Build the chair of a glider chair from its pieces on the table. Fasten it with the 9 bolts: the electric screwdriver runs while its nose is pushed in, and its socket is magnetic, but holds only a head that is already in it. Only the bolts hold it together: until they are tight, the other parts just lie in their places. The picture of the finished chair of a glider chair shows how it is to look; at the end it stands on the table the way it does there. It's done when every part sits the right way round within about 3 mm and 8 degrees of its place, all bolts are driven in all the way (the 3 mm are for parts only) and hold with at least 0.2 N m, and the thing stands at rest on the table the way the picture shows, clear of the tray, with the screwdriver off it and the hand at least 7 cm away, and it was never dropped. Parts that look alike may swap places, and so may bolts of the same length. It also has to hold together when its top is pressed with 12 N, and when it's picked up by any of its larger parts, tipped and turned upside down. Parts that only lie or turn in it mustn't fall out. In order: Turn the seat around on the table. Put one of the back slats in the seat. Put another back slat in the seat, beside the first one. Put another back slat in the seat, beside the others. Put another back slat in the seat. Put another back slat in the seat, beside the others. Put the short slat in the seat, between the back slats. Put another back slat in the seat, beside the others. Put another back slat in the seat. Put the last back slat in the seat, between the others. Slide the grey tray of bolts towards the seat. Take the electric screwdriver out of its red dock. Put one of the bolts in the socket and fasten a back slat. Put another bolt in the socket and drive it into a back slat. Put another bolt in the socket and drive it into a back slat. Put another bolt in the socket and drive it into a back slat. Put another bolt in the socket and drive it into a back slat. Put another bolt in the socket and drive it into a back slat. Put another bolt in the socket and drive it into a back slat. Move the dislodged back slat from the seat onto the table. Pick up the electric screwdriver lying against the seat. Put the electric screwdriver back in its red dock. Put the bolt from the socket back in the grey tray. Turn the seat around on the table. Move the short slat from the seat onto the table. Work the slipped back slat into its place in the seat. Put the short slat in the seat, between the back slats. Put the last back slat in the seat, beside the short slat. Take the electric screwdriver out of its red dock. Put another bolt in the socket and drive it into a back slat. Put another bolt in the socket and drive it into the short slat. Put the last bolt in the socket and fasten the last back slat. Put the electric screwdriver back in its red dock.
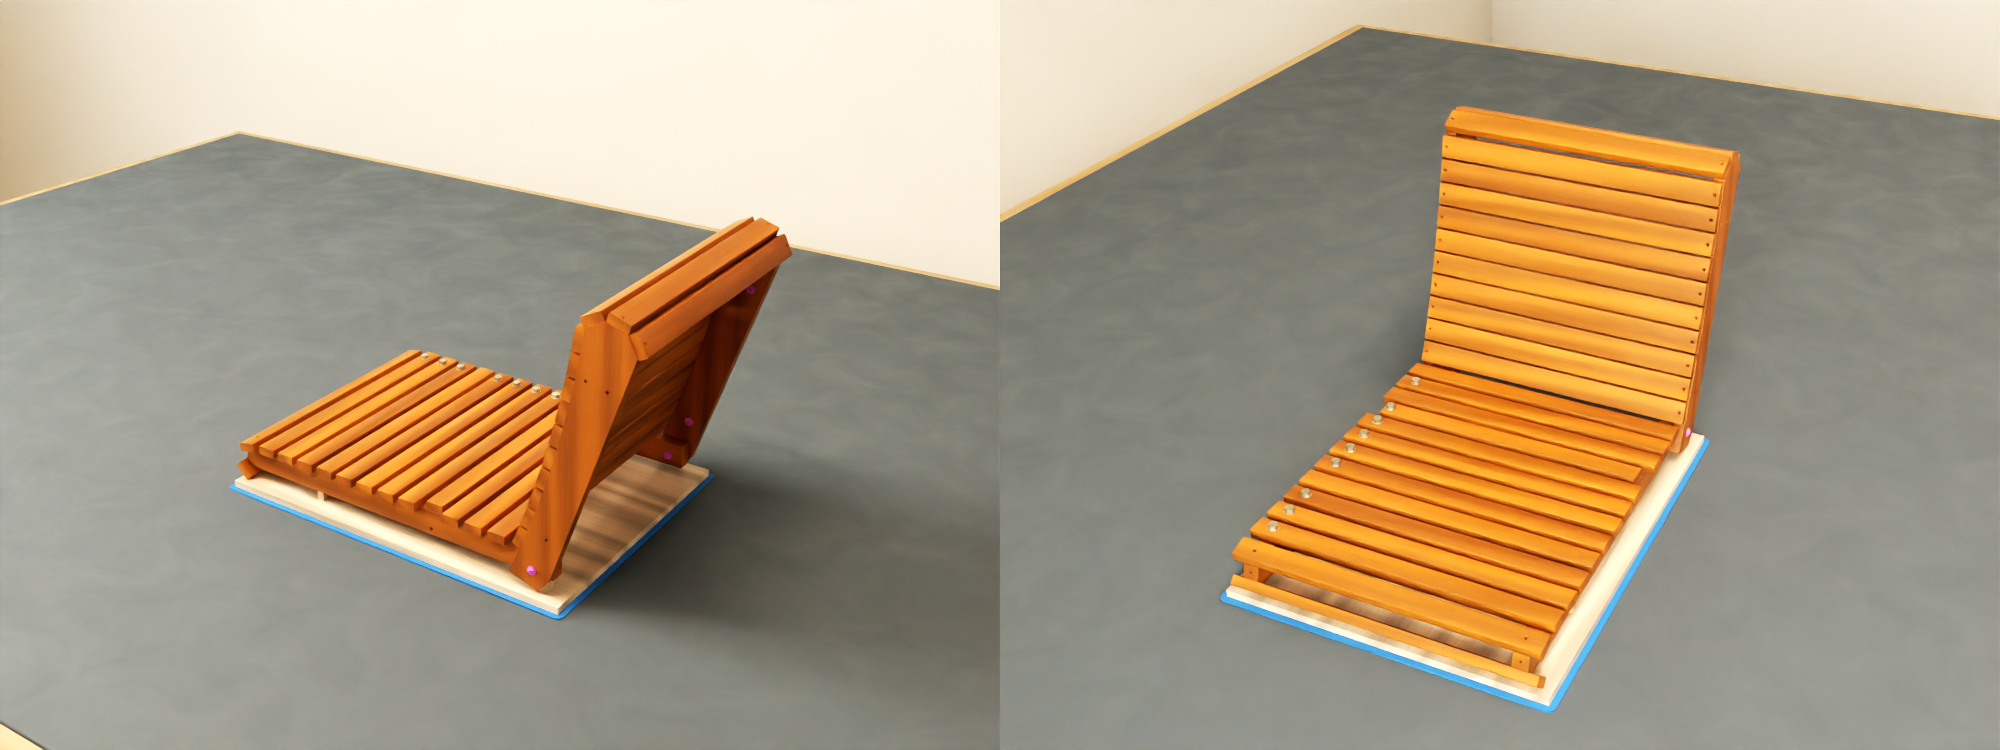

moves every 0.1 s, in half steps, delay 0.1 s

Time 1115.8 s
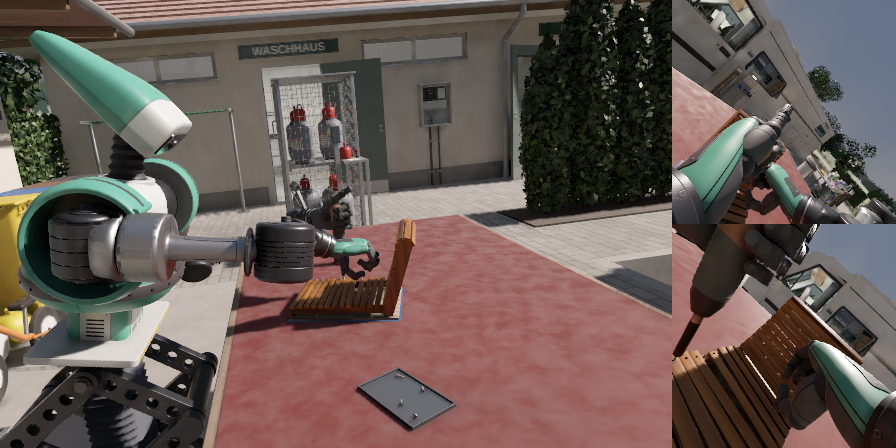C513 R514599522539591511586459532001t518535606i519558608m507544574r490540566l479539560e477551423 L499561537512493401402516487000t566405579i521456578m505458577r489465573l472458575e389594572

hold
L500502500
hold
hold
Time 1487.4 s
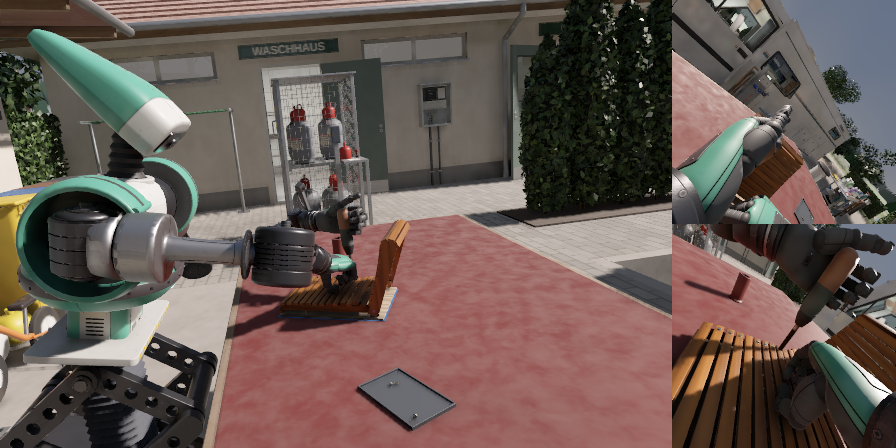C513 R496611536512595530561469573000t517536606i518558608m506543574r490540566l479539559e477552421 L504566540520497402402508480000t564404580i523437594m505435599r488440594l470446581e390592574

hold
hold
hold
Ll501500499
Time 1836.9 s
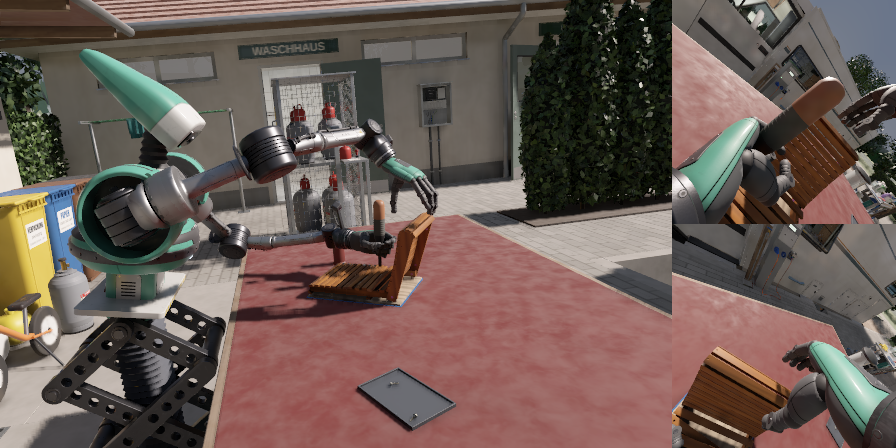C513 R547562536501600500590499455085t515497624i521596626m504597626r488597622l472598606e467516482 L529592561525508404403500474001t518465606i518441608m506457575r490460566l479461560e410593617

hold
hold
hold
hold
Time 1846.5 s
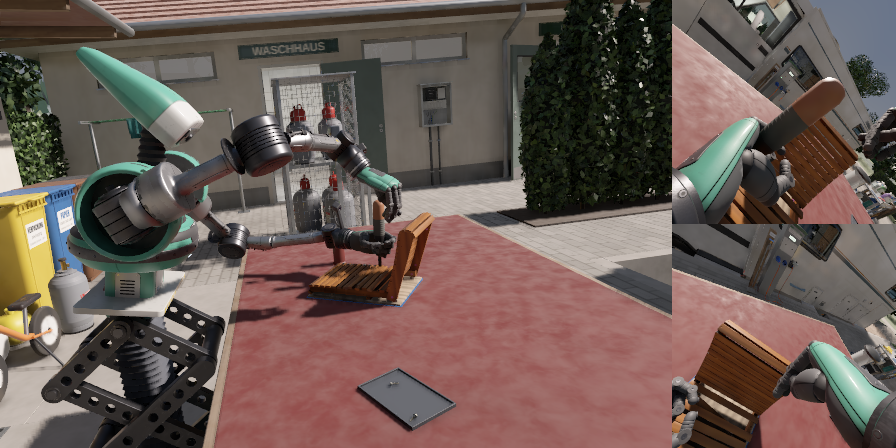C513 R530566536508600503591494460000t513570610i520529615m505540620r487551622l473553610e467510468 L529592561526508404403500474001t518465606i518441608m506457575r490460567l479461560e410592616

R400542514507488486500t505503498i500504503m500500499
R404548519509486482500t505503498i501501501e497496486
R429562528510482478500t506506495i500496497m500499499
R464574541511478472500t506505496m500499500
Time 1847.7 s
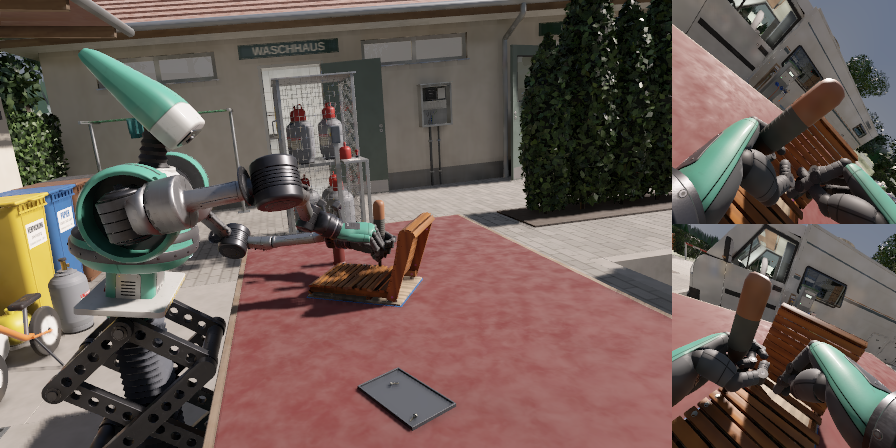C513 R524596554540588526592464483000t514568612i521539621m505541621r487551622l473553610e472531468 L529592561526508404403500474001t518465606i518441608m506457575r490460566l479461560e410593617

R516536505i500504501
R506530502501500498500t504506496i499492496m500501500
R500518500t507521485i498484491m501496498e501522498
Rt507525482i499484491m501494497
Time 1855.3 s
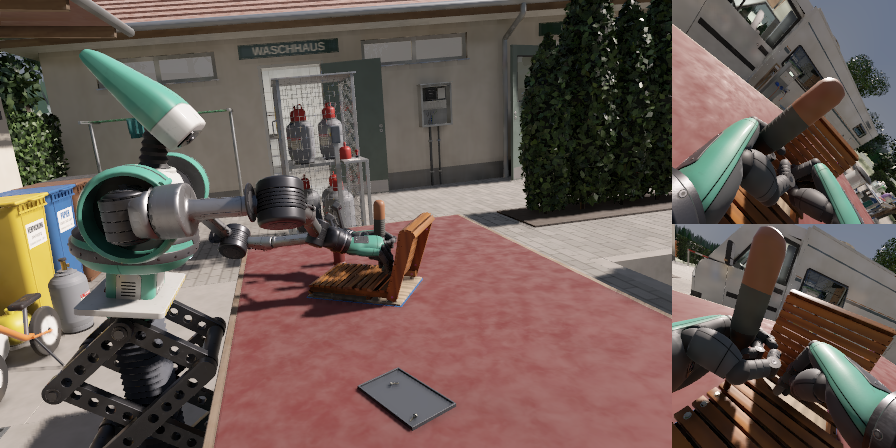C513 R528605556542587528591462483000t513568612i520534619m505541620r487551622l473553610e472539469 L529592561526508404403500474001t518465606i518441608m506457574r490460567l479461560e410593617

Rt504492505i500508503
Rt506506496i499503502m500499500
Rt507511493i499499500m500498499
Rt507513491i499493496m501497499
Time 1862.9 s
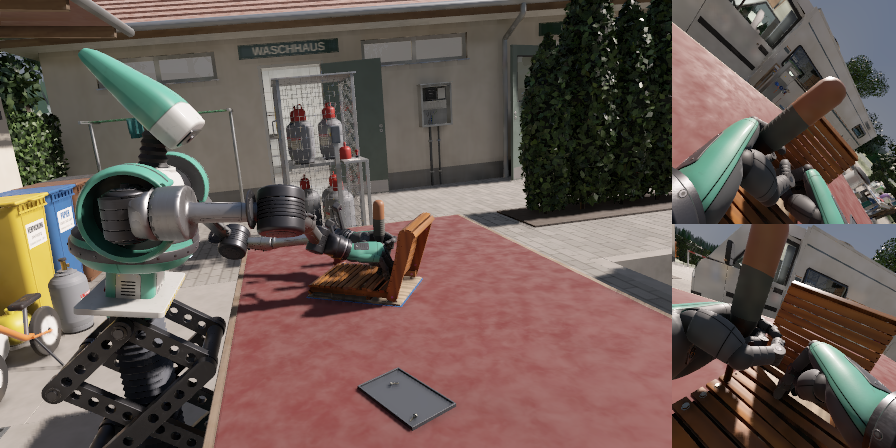C513 R528609555542586528591461483000t510575604i519529615m503545623r487550622l473550609e472543469 L529592561525507404403499474001t518465606i519440608m507458576r491460567l479461560e410593616

Ri499500500m502494496r501501500l500499500
Rt506500503i500502501l500503500
Rt506501503
Rt506501502m501495498r500501500l500502500
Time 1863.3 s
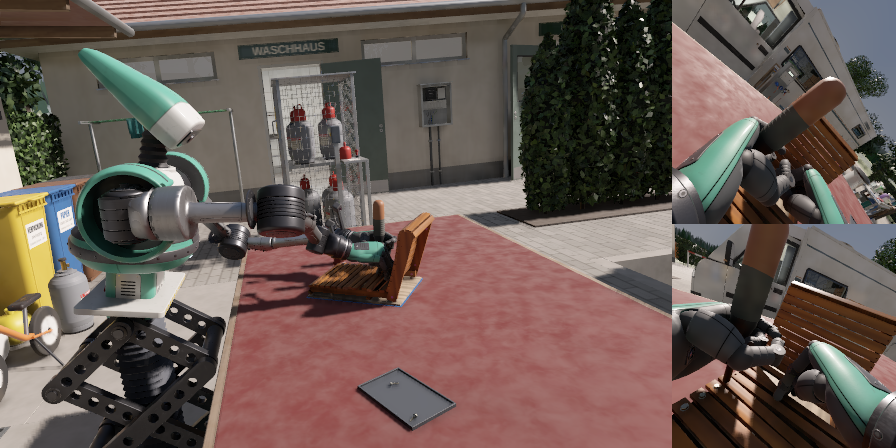C513 R528609555543586528590461483000t511574606i519526612m504542621r487547621l472550609e472543469 L529592561525507404403499474001t518465606i519441608m507458576r491460567l479461560e410593616

Rt506498506i499504504r501498500l500497500
Rt506497507i500507505m501497498r501502500l500501500
R500504500i499504503m502493497r501497500l500497500
R497508501t506499504i500504502m501498498r500503500l500502500
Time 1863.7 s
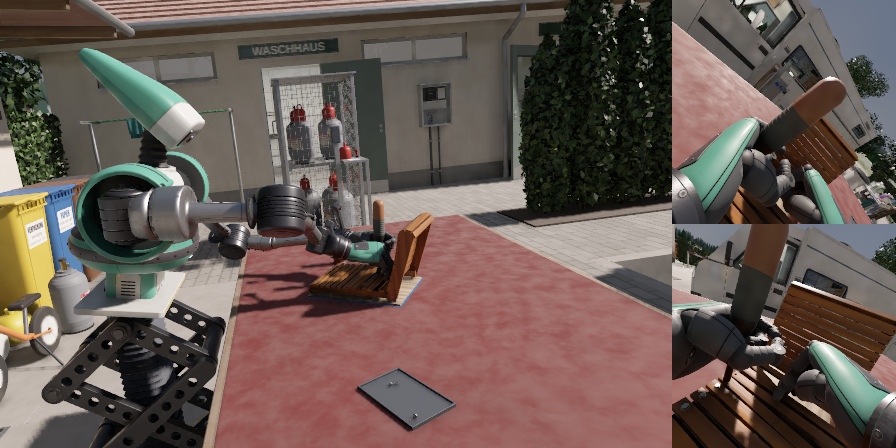C513 R528609555543586528590460483000t511573606i519528614m504542622r487548621l472551610e472543469 L529592561525507404403499474001t518465606i519440608m507457576r491460567l479461560e410593616

R497508501t505500502i499505504m501497498r500502501l500501500
R497508501t506501502i499505504m502494497r500499500l500499500
R497508501i499504504l499500500
Rt506502502i499503503l499498500
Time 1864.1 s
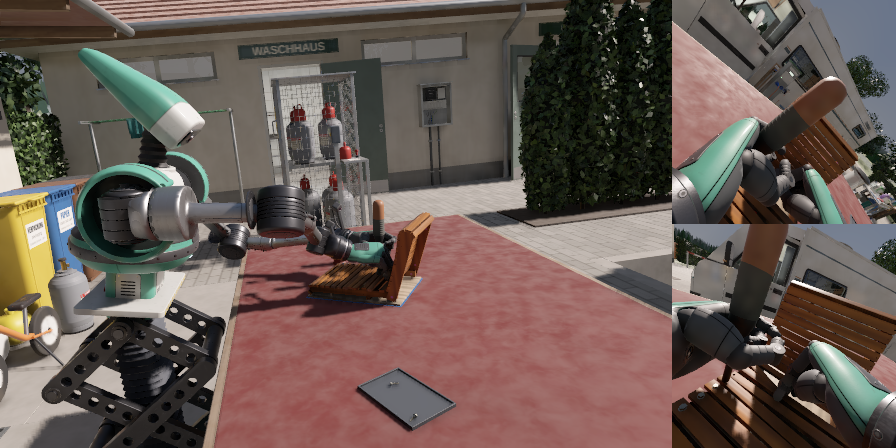C513 R528610555543586528590461483000t511572607i519526613m504543621r487547621l473551609e472544469 L529592561525507404403499474001t518465606i519441608m507457576r491460567l479461560e410593616

Rt506503502i499501502
Rt506503502i499499499m502492496l500499500
Rt506504500r500501501
Rt506503500i499499499
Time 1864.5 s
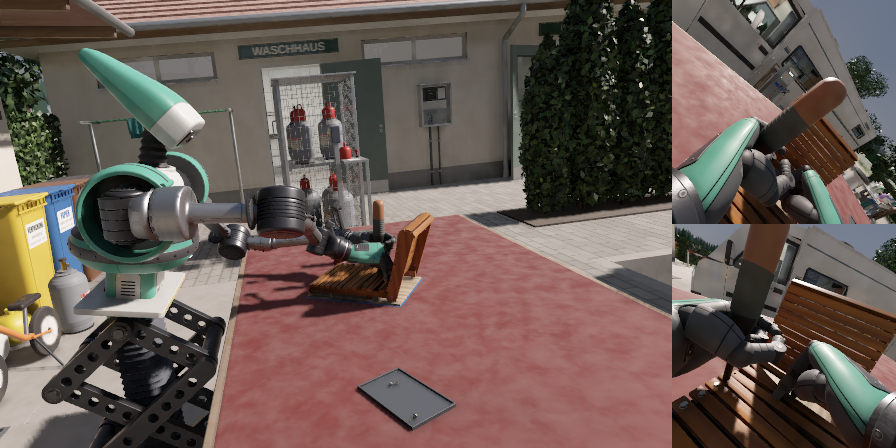C513 R528610555542586528591461483000t512572607i519528615m504542623r487546621l472549609e472544469 L529592561525507404403499474001t518465606i519441608m507457576r491460567l479461560e410593616

Ri499502501
Rt505502502
Ri498503502m501495496r500503501l499502500
R495506504t505501503i499506505m501497497
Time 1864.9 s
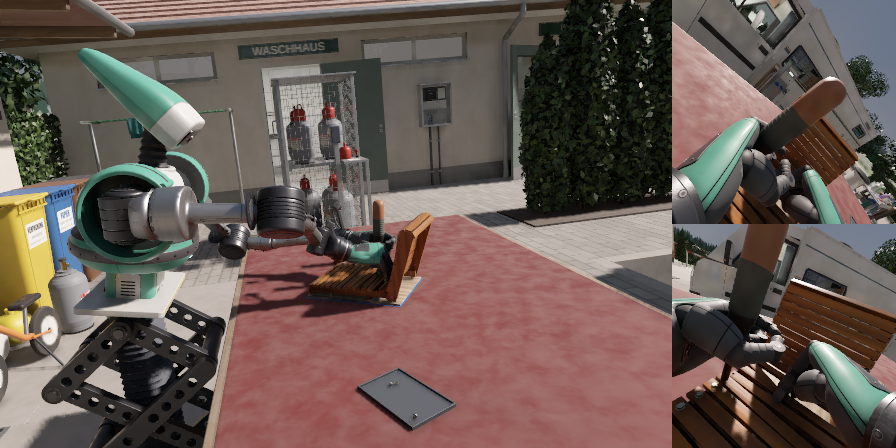C513 R529610555543586528590460483000t512573605i520524611m504541622r488546621l473548609e472544469 L529592561526507404403499474001t518465606i519441608m507457576r491460567l479461560e410593617

Rt504500504m501496497r500501501l499501500
Rt505500503i499505504
Rt505501502i499502502
Rt505503501m501495496
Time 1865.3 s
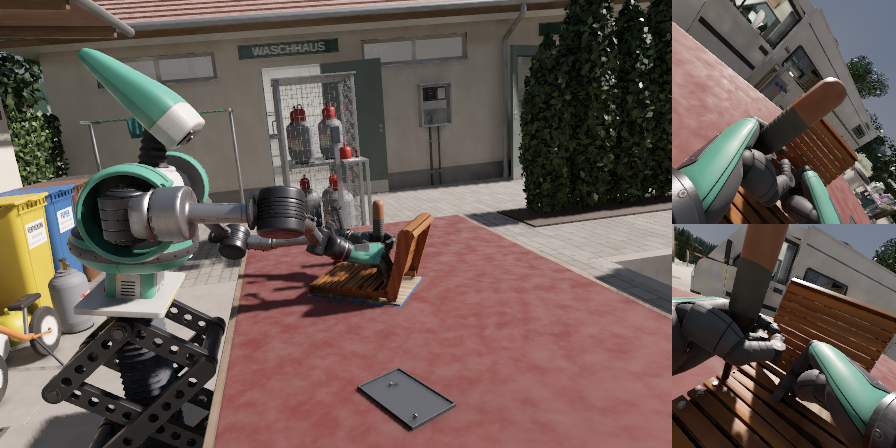C513 R528610555542586528590461483000t512572607i520525613m504541622r488545621l474548608e472544469 L529592561526507404403499474001t518465606i519441608m506457576r491460567l479461560e410593616

Rt505504500i498502502l499501501
Ri498500500
Rt505503500
R498506503t505502502
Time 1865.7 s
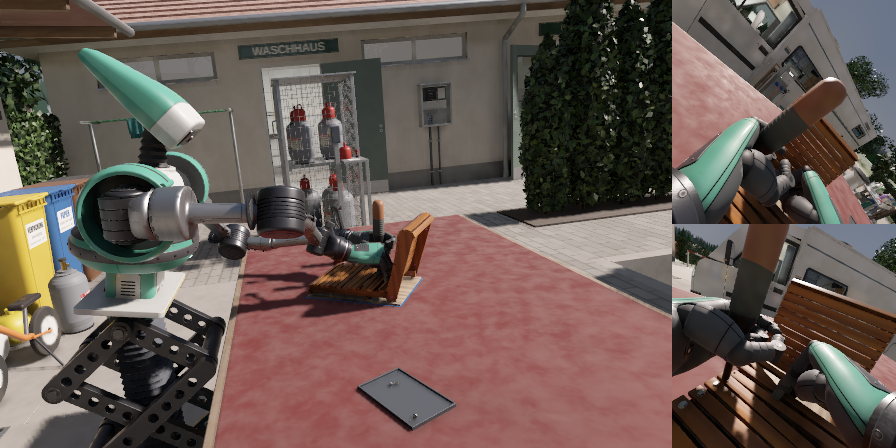C513 R528610555543586528590461483000t512573606i520527614m504542623r488546621l473549609e472544469 L529592561526507404403499474001t518465606i519441608m507457576r491460567l479461560e410593616

R500508500
R499510502i499502501m502496496r500502500l499501500
Ri499501501m501494496r500502500l499501500
R496512502r500502501
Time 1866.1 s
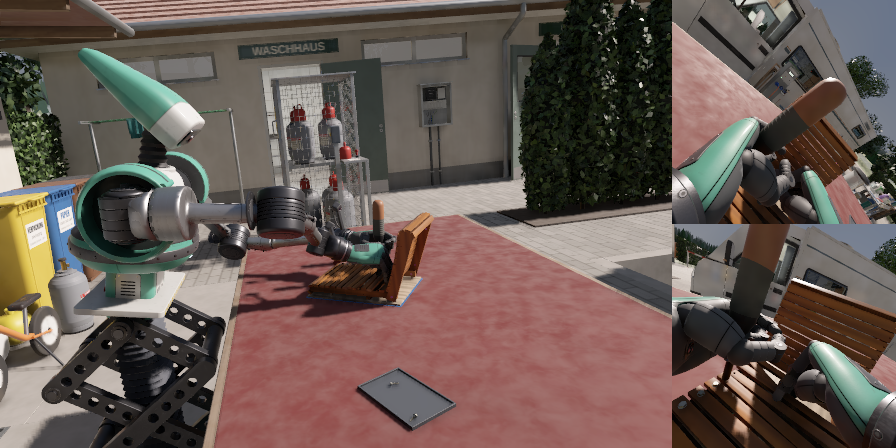C513 R528610555543586528590461483000t513573606i520525612m504541622r488545621l474548609e472544469 L529592561526507404403499474001t518465606i519440608m506457576r491460567l479461560e410593616

Ri498503502
Ri498502501
Rt505502501
Ri498504503
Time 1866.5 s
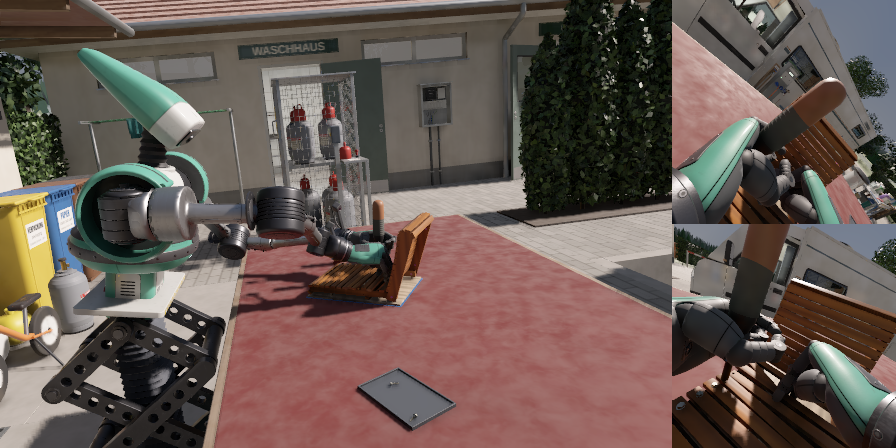C513 R529610555543586528590461483000t513573606i520524611m504540622r488544620l474548608e472544469 L529592561525507404403499474001t518465606i519441608m506457576r491460567l479461560e410593616

hold
hold
R495512504i499505504m501497497r499506501l498502501
Ri499504503m501496496r499503501
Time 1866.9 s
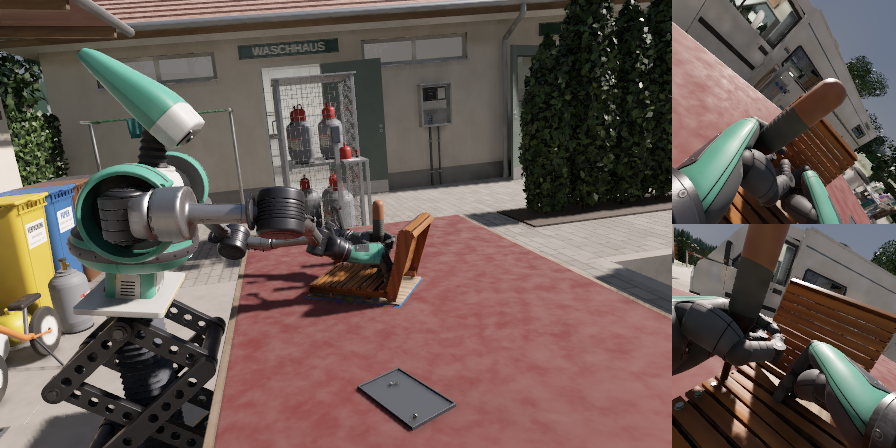C513 R528610555543586528590460483000t513574606i519524611m504540622r488544621l474548608e472544469 L529592561526507404403499474001t518465606i519441608m506457576r491460567l479461560e410593616

Ri499505503m501498496r499505501
Rt504501502i499504503m501495496r500502501
Rl498501501
Rt504501503r500501502 Lm500499499
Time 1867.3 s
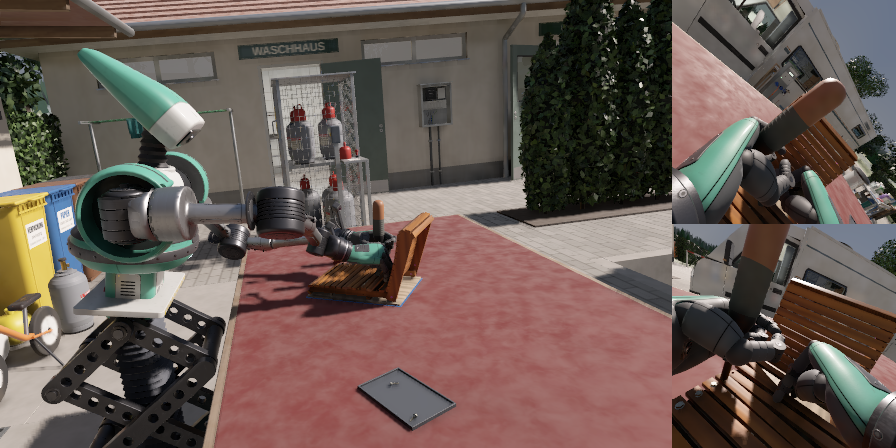C513 R528610555543586527590460483000t513573605i520523611m504541622r488546620l475547608e472544469 L529592561526507404403499474001t518465606i519441608m506457576r491460567l479461560e410593616

Rt505501503i499506503m501498496r500505501l498505501
Ri498503503m501495496r500502501l498502501
Rt505502501i499505504m501497497r499504502l498505501
Rt504502503i498505505r499503503l497501501
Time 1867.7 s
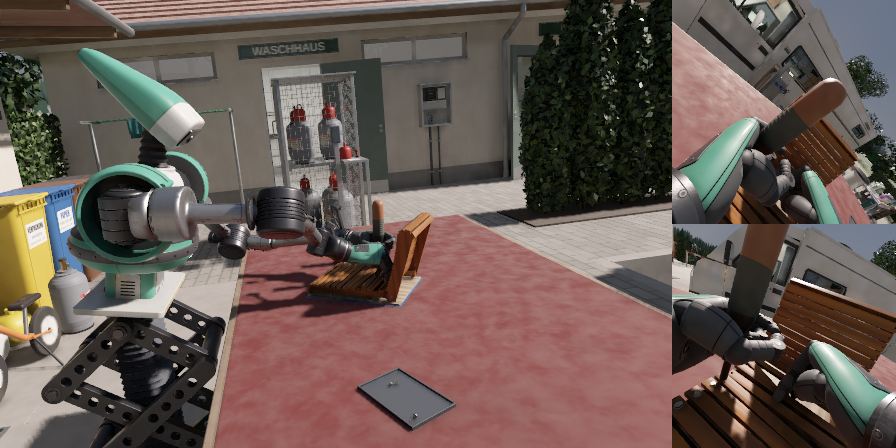C513 R528610555543586527590460483000t513573605i521523610m504540621r488544619l475548608e472544469 L529592561526507404403499474001t518465606i519440608m507457576r491460567l479461560e410593617

Ri498502502m501496497
Rt504502501
Rm501495496
Ri499500500
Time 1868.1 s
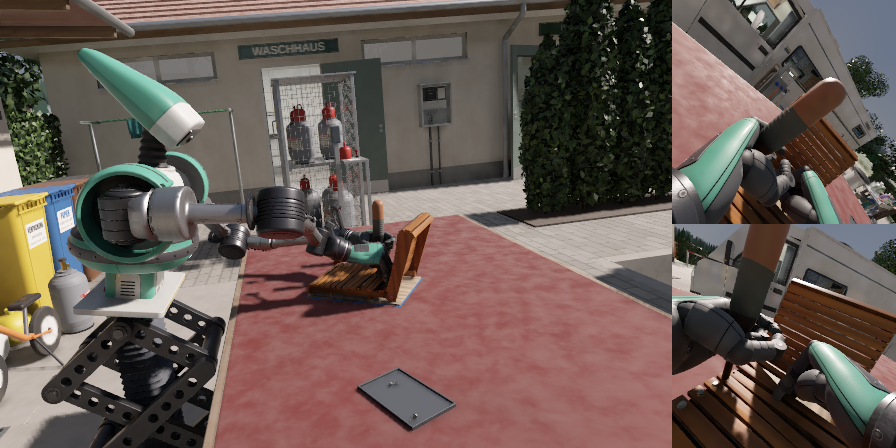C513 R528610555543586528590461483000t512573606i519527614m504541623r487546621l473548609e472544469 L529592561526508404403499474001t518465606i519441608m507457576r491460567l479461560e410593617

Rt505501502
Rt506501504
Ri499502501m501496497r500503500l499502501
Rt505502502i499502502m501495497r500502501l499502501
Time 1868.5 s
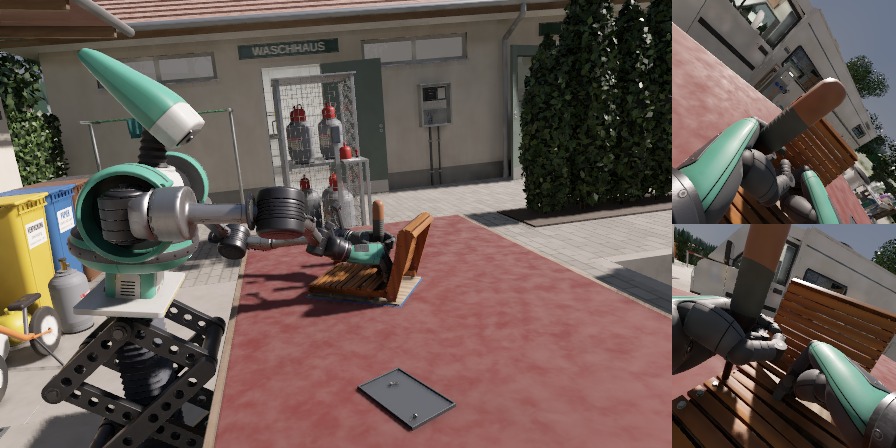C513 R528610555543586528590460483000t512573606i520525613m504541622r488545621l474547608e472544469 L529592561526508404403499474001t518465606i519441608m507457576r491460566l479461560e410593617

Rt505501502i498504502m501497496r500503501l499502501
Rt505502501i498503502m501495496r500502501l498501501
Rt505501503i498503502m501496496r500502501l499501500
Ri499505504l498504501
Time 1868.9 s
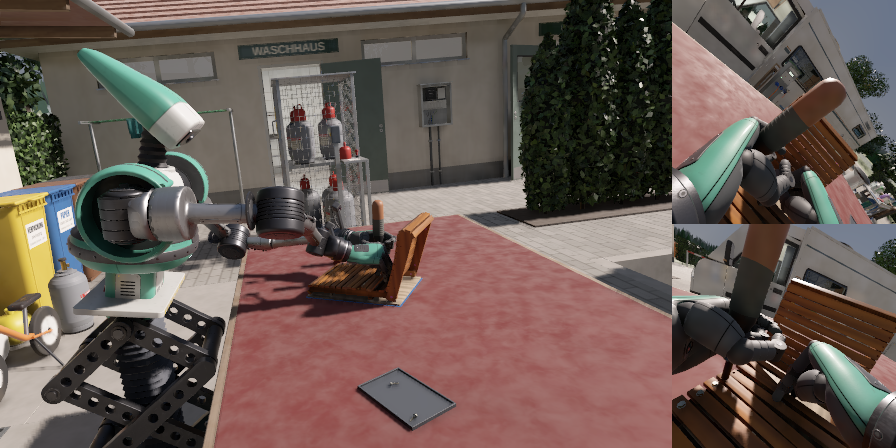C513 R528610555543586527590460483000t513573605i520524611m504541621r488545620l475547609e472544470 L529592561526508404403499474001t518465606i519441608m507457577r491460567l479461560e410593617

Rt505502502i499505504m501496497r499503502
Ri498504503l497502501
hold
Ri499505503m501498497r500504501l497502501
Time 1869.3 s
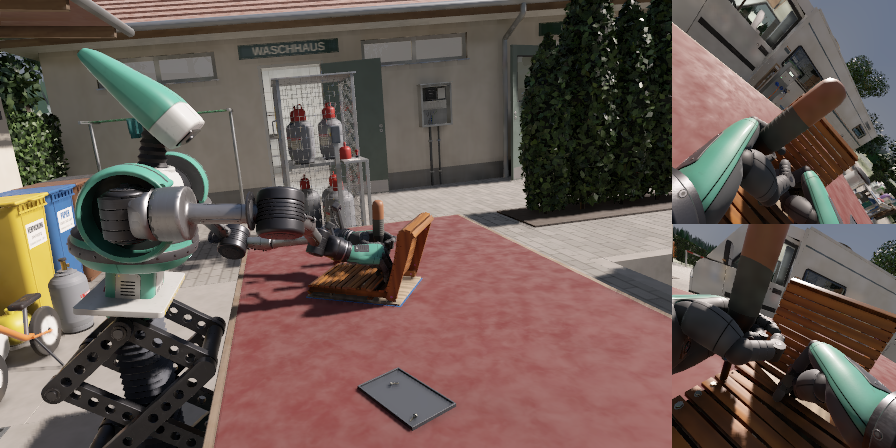C513 R528610555543586527590460483000t512573606i520524611m504540622r488545621l475548608e472544469 L529592561526508404403499474001t518465606i519441608m507457577r491460566l479461560e410593617

Ri499507504m501499497r500506501l498506501
Ri498506504m501498496r500504501l498503501
Rt505501504m501495497l497504501
Ri498506504m501497497r500505502l497502501
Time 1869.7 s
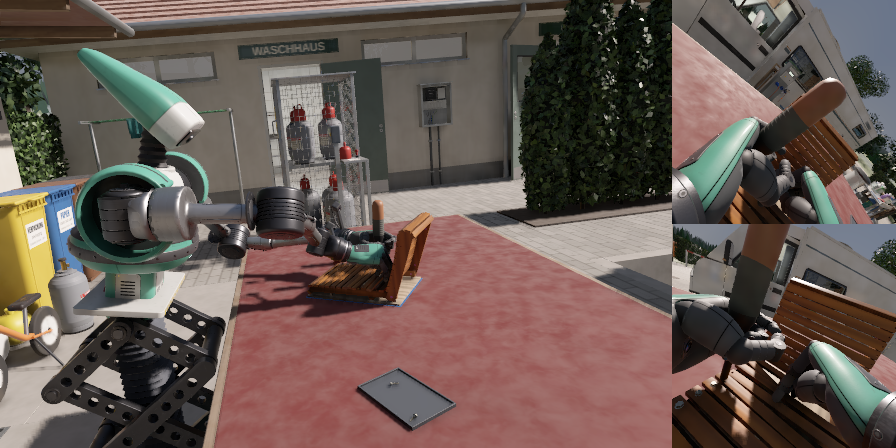C513 R528610555543586527590460482000t513573605i520524611m504542622r488546620l475548608e472544469 L529592561526508404403499474001t518465606i519441608m507457576r491460566l479461560e410593617

Rt505501502i499504504m501495498r500503502l497501501
hold
Rt505502501l497502501
Rm501498497r499506502l498503501
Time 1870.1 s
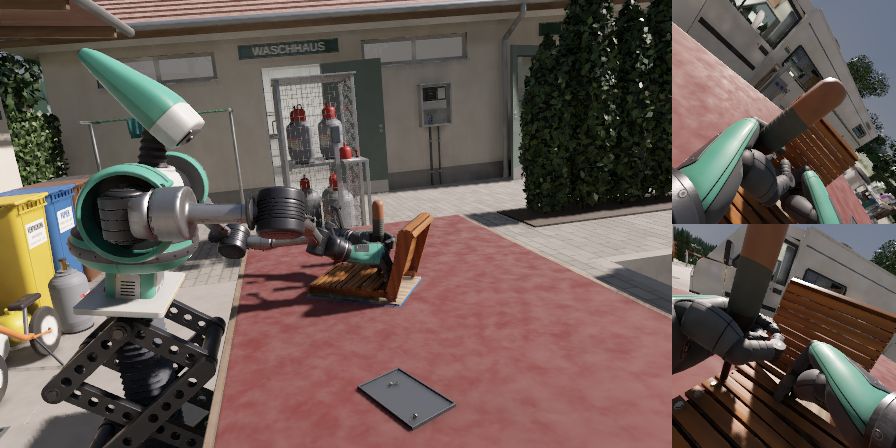C513 R528610555543586527590460483000t513573606i520525612m504541622r488543619l475548608e472544469 L529592561526508404403499474001t518465606i519441608m507457576r491460566l479461560e410593617

Rt505502502i498502501m501495496r499504502l498501501
Ri499502501m501496496r499505502l498503501
Rt505501503m501497496l498501501
Rm501495496r500502501l498501501
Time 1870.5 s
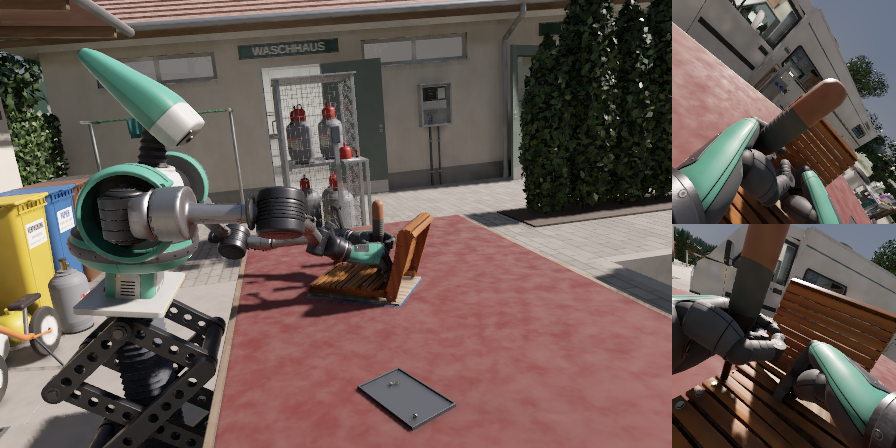C513 R528610555543586527590460483000t512573605i520524611m504541622r488545620l474548608e472544469 L529592561526507404403499474001t518465606i519441608m507457577r491460566l479461560e410593617

Rm501495497
Rt505502501l497503501
Rm501496497l497502501
Rt504502502
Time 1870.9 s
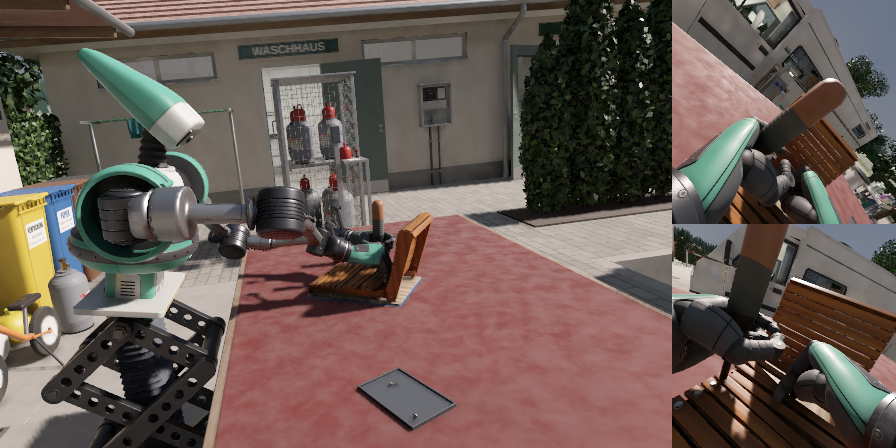C513 R528610555543586527590460483000t513573606i521523611m504540622r488544620l475547608e472544469 L529592561526508404403499474001t518465606i519441608m507457576r491460566l479461560e410593617

Rt504502503i498507504m501498496r499507502l498504501
Ri498507505l498506501
Rt504502502i498505504m501496496r499504502l497504501
Rt505501503m501495497l497501501
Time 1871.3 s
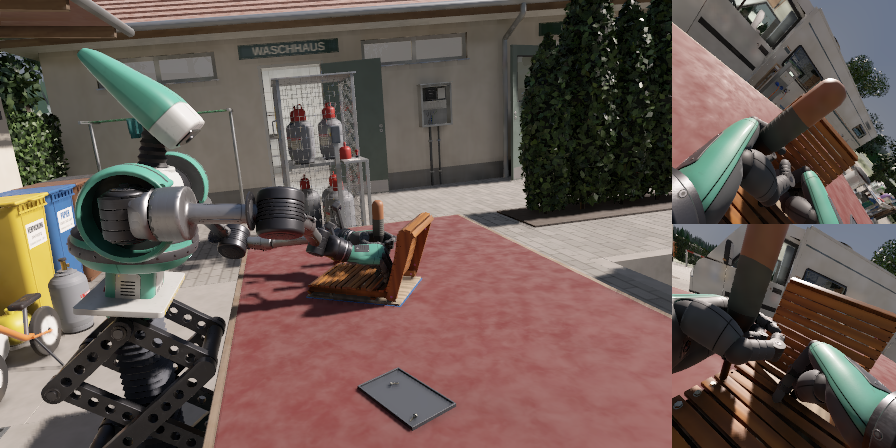C513 R528611555543586527590460483000t512573605i521523610m504541621r488544619l475547608e472544469 L529592561526508404403499474001t518465606i519440608m507457577r491460566l479461560e410593617

Rt505502503
Rm501497498r500504502l497502501
Rt505502502m501496497r500502502l498501501
Ri499506504m501498497r500506501l498504501
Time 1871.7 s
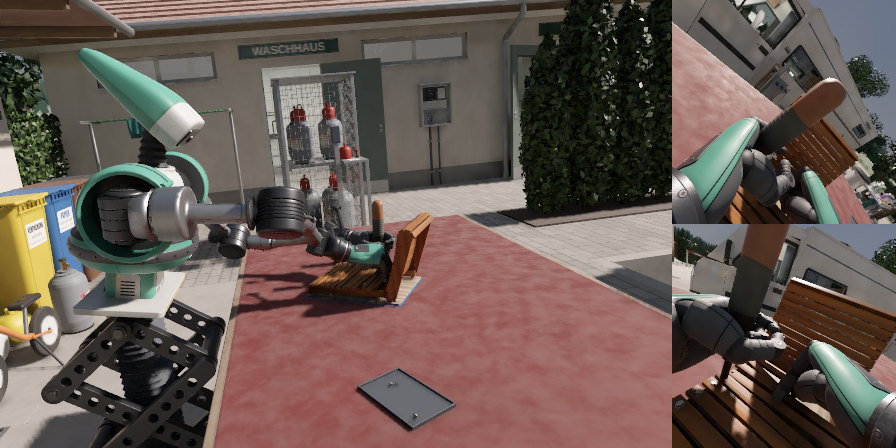C513 R528610555543586527590461483000t513573606i520524612m504541622r488545620l475547608e472544469 L529592561526508404403499474001t518465606i519441608m507457576r491460566l479461560e410593617

Rt505502501i499504504m501496497r500502501l498501501
hold
hold
R498512503502500501500i498502501l498501501
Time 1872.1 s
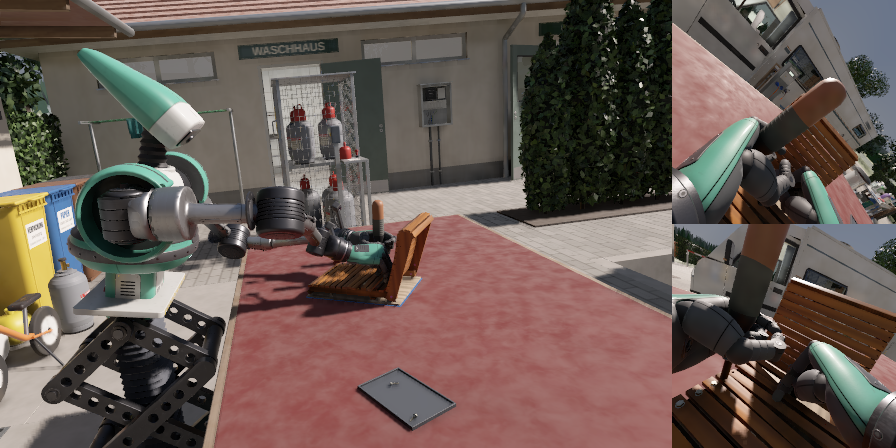C513 R528610555543586528590461483000t513573606i520525613m504541622r488544620l475548608e472544469 L529592561526508404403499474001t518465606i519441608m507457576r491460566l479461560e410593617

Rr499504502 L502498501
Ri498502502 L502496501
Rt504501502i498506504m501498496r499506502l498503501 L502494501
Ri498504503m501495496r499504502l498502501
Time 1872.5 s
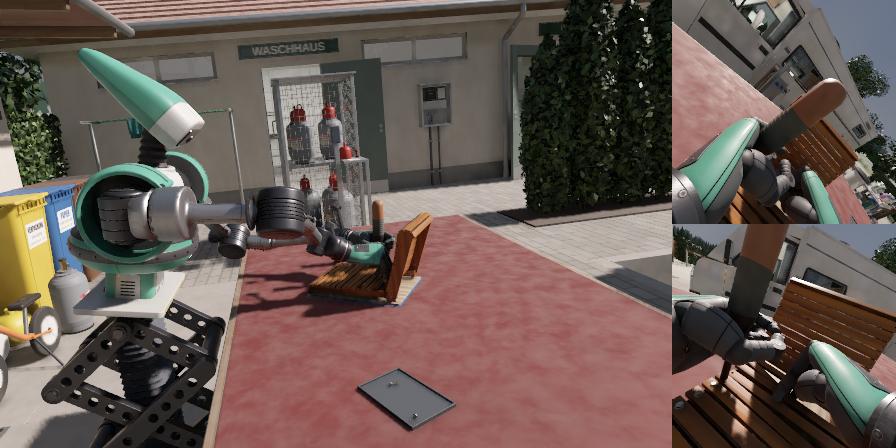C513 R528610555543586528590461482000t513573605i520524612m504541622r488543619l475547608e472544469 L529592561526508404403499474001t518465606i519440608m507457576r491460566l479461560e410593617

Rt504502502i499502501m501495496
Rt505501503i498504503m501495497
Rt505502502
hold
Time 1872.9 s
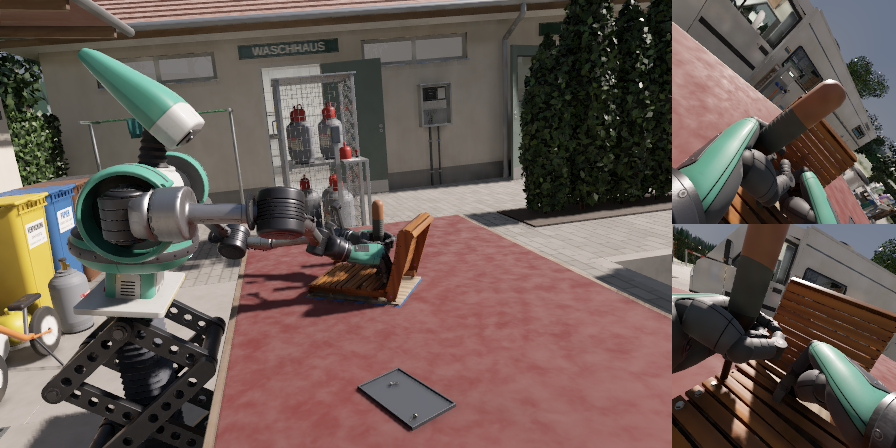C513 R528610555543586527590461482000t513573606i520524611m504541622r488544620l475547609e472544470 L529592561526507404403499474001t518465606i519440608m507457577r491460566l479461560e410593617

Rl498503501
Rt505502501i500505504m501498497r499505502
R498510503t505502502i499504503m501495496r500502502l498502501
hold
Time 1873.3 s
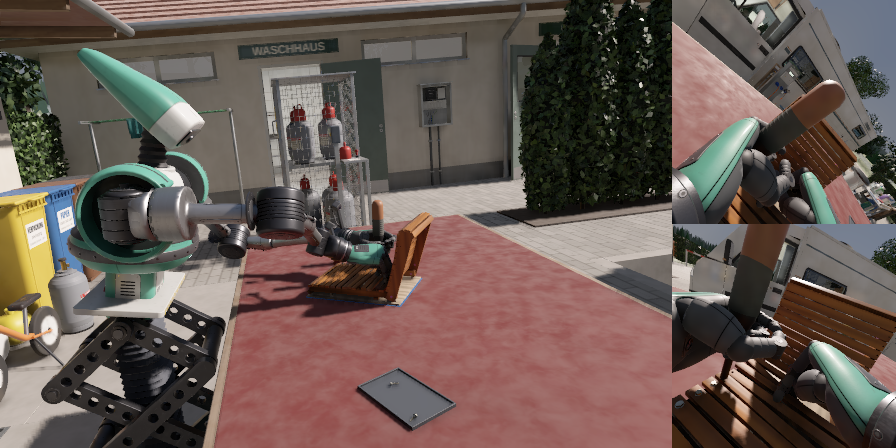C513 R528611555543586527590461482000t513573606i520524611m504541623r488545620l475547609e472544469 L529592561526507404403499474001t518465606i519440608m507457577r491460566l479461560e410593617

Ri498504503
Ri498507504m501499496r499507501l497504501
Ri498506504m501498496r499506502
Rm501496496l497505501
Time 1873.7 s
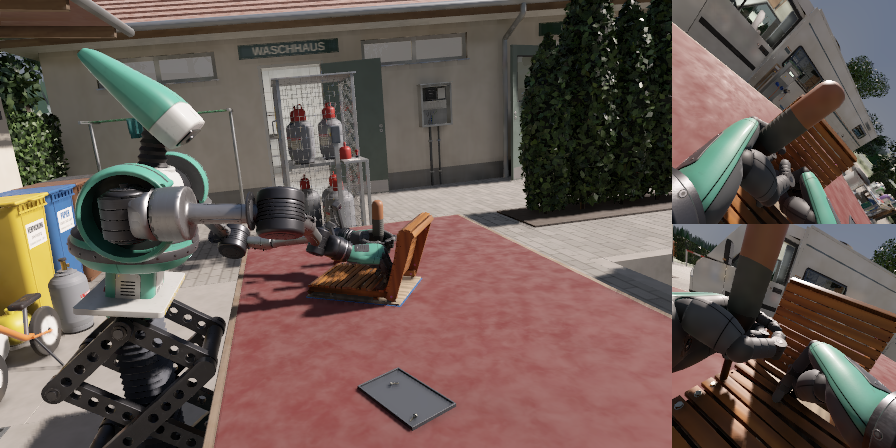C513 R528610555543586527590461482000t513573606i520523611m504540622r488543620l475547608e472544469 L529591561526507404403499474002t518465606i519440608m507457577r491460566l479461560e410593617

Rm501496497
Ri499506505m501498498l497503501
Ri499507505m501497497r499507502l498505501
Ri499504504m501495497r499504502l498501501 L500498500
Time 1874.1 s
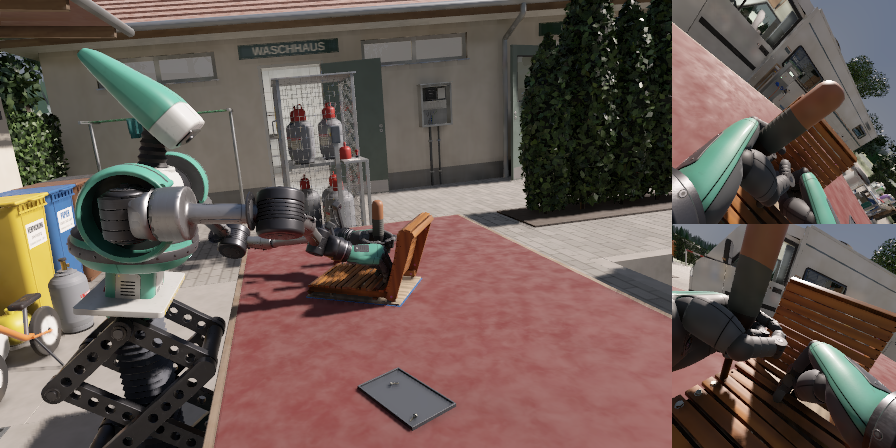C513 R528611555543586527590461482000t513573605i520524611m504541622r488543619l475548608e471544470 L529591561526507404403499474001t518465606i519440608m507457577r491461566l479461560e410592617

R498510503t505502503 L500494500
Ri498504503m501498497r500504502l497501501
Rt505502501i498502501m501495496r500502502l498501501
Rl498501501 Lm500500497
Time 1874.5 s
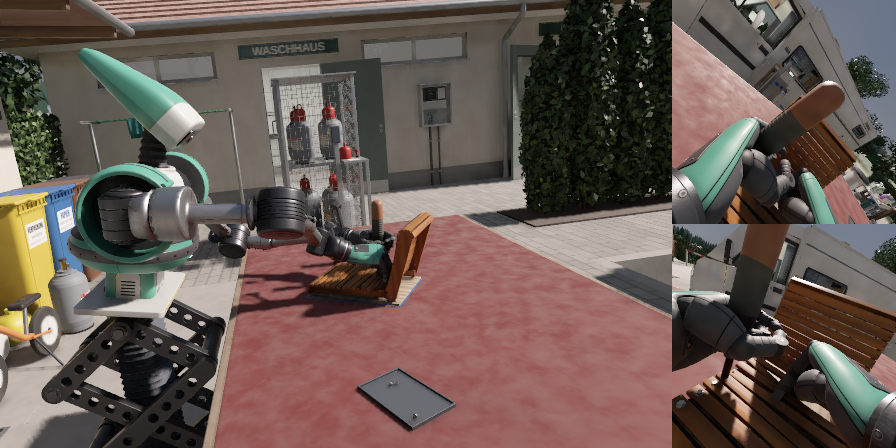C513 R528611555543586527590461482000t513573606i520525613m504541623r488545620l474548608e472544469 L529591561526507404403499474002t518465606i519440608m507457577r490460566l479461560e410593617

Rt505501503
hold
hold
Rt505502502i499504503l498503501
